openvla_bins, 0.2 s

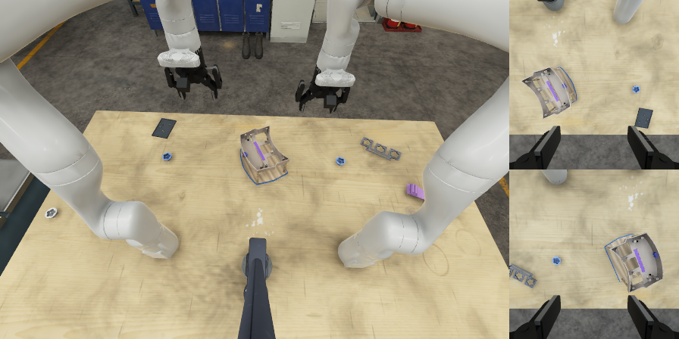R 195 -191 680, 0 51 86, -100 -4 2, 85. L -165 -220 644, 0 51 86, -100 -4 2, 85. Camera 810, 0 -51 -86

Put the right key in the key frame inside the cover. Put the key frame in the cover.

133 128 133 128 133 136 255 123 130 133 126 126 125 255
